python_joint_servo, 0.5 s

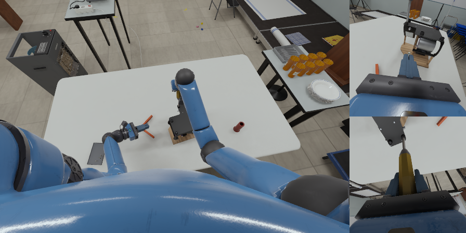R joints -27 24 95 -6 -91 11, 603 28 341, 46 12 -88, -26 97 0, 36. L joints 36 -4 73 75 -86 69, 435 213 158, 54 -79 -28, -82 -57 -1, 2. Torso joints 831. Base. Camera 93 6 977, 46 4 -89, 9 -100 0
right.servo_j([-0.475, 0.412, 1.663, -0.100, -1.595, 0.188])
right.gripper.move(0.036)
left.servo_j([0.636, -0.072, 1.270, 1.303, -1.509, 1.197])
left.gripper.move(0.002)
torso.move(0.831)
base.move(0.000, 0.000, 0.000)

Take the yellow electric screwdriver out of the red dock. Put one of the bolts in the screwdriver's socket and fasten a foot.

right.servo_j([-0.483, 0.415, 1.649, -0.102, -1.592, 0.197])
right.gripper.move(0.027)
left.servo_j([0.635, -0.070, 1.267, 1.303, -1.508, 1.197])
left.gripper.move(0.000)
